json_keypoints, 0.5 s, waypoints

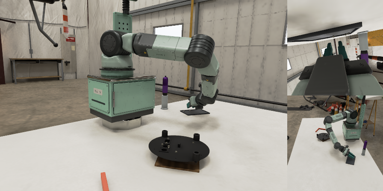R 74 450 801, -79 42 -46, -47 -88 0, 22. Camera 806 -572 1091, -74 65 -19, 66 75 2
{"arm": {"points": [168.5, 400.6, 856.0, 84.0, 469.1, 801.1, 64.4, 431.8, 801.0]}}

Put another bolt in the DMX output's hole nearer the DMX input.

{"arm": {"points": [169.2, 403.6, 849.9, 80.5, 464.9, 795.1, 67.0, 437.9, 795.0]}}
